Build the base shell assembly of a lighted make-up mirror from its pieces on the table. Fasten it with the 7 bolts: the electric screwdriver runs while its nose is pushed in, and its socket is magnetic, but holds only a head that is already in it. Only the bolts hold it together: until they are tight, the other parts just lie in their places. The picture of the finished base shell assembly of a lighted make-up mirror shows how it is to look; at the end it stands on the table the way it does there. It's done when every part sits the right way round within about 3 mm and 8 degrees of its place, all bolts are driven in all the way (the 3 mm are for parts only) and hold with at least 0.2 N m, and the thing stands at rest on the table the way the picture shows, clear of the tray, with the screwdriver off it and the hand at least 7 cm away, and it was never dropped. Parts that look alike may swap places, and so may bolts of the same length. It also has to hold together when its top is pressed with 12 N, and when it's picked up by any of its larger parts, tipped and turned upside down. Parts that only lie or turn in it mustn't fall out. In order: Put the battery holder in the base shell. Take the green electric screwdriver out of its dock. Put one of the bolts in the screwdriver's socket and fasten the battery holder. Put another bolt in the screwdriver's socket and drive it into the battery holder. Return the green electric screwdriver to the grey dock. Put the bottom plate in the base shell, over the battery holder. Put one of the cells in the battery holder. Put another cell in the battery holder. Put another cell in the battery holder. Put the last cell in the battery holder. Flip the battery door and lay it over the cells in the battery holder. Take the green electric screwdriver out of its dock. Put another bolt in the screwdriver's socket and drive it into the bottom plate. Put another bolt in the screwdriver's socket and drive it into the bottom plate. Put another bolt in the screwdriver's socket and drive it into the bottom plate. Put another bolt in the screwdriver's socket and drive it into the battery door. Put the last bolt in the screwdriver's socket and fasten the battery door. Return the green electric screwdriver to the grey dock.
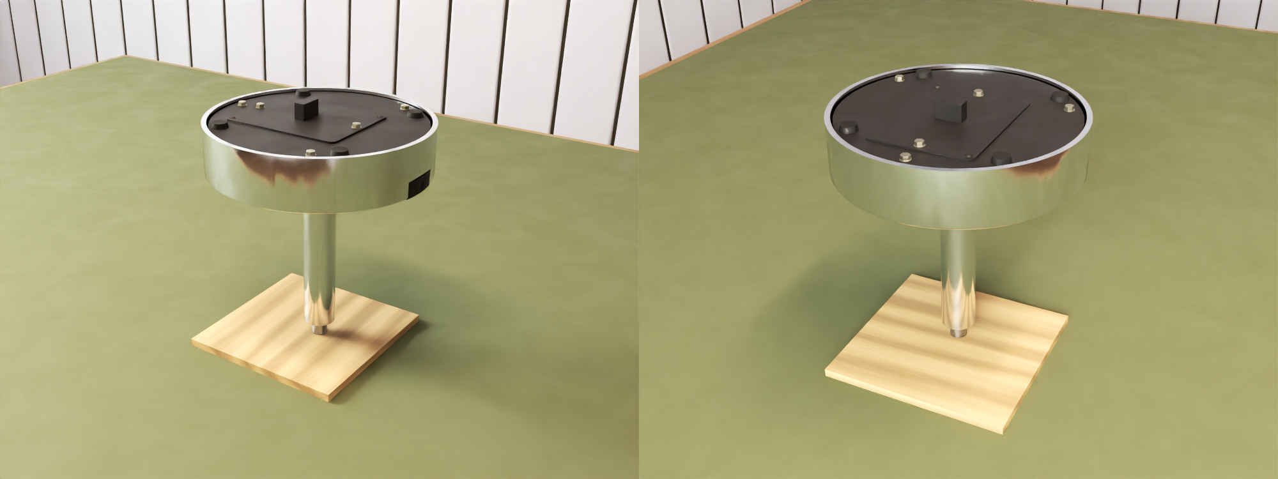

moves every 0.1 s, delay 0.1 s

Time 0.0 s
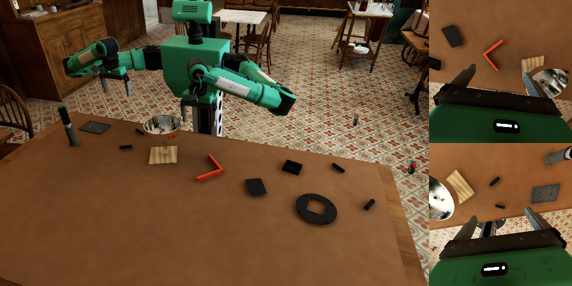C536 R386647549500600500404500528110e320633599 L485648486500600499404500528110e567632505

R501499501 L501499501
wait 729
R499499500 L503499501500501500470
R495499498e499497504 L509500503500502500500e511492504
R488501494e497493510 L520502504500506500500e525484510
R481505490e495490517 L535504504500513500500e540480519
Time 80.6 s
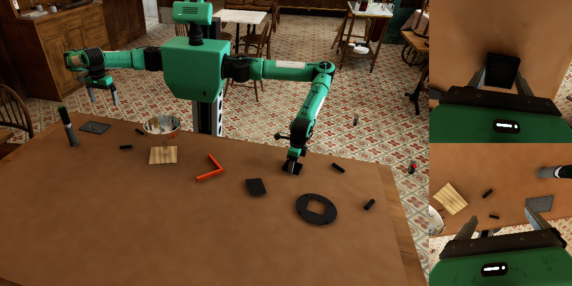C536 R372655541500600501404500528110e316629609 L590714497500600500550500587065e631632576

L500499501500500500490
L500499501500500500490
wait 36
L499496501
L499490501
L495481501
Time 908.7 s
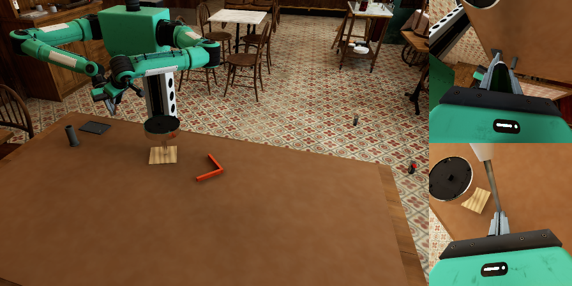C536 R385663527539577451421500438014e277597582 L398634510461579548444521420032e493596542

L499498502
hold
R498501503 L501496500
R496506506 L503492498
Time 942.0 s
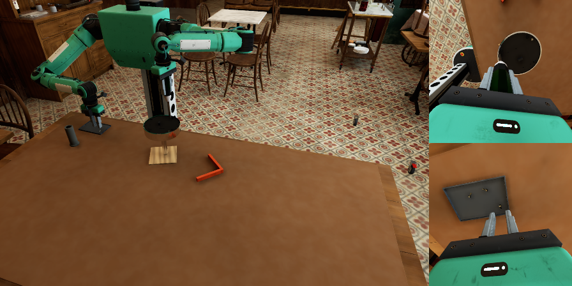C536 R341706570500600500595500468024e262656618 L446639536501600500448501415032e531593573

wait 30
R500501500500500500485 L500503501
R500506500 L500498501
R500512500 L500493501
R500516500 L500490501
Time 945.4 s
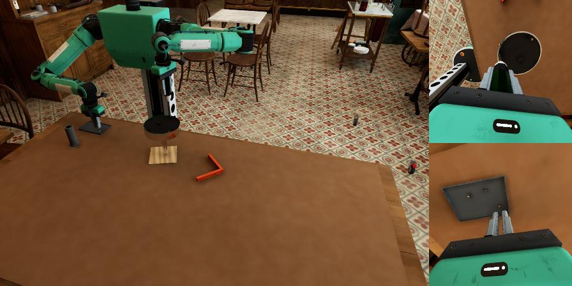C536 R341708570500600500595500468007e262656619 L446638536500600501448501415032e531592573

R500516500 L500488501
R500512501 L499489502
R499508501 Le499495499
R499504501
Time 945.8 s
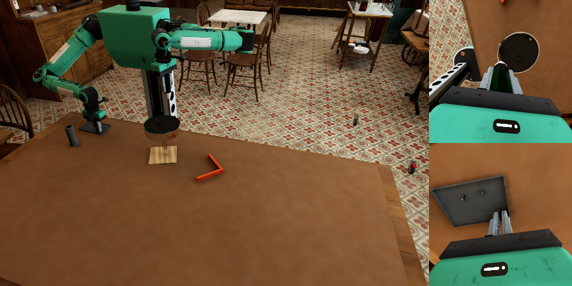C536 R341714570500600500595501468007e263658620 L446635536500600501448501415032e531591573

hold
R499500501500500500493
hold
hold
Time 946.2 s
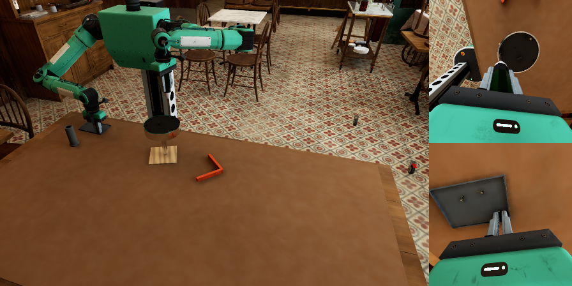C536 R341715569500600500595500468002e263659620 L446635536500600501448501415032e531591573

hold
hold
hold
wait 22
R500499501 L499497500
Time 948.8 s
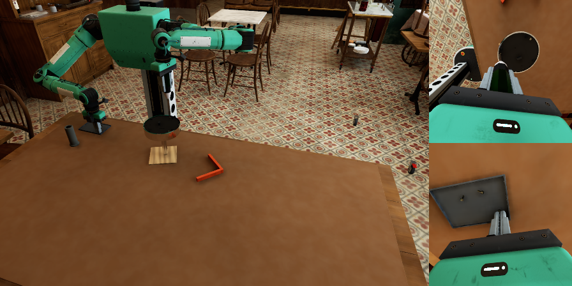C536 R341715569500600500595500468002e263659620 L446635536500600501448501415032e531591573

R499493501 L495493498
R499486501499499500500 L489489493502502502500
R502477497499493499500 L479485484506504505500
R505472494498486499500 L471483475509507509500
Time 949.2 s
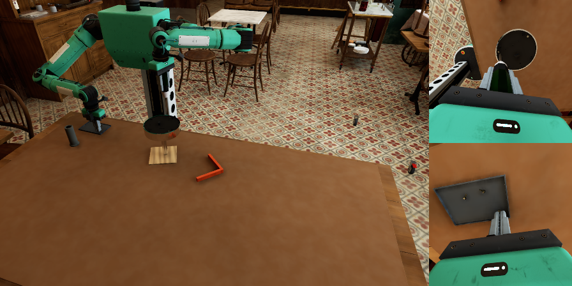C536 R341709569500600499596500472002e262657618 L442632532497600505446502416032e527589569

R507475492497477498500 L466486469511509511500
R507481491495470498500 L462490467512509512500
R507484492495466498500 L459493468512509513500
R508485492494466498500 L456497469511509514500e461503468
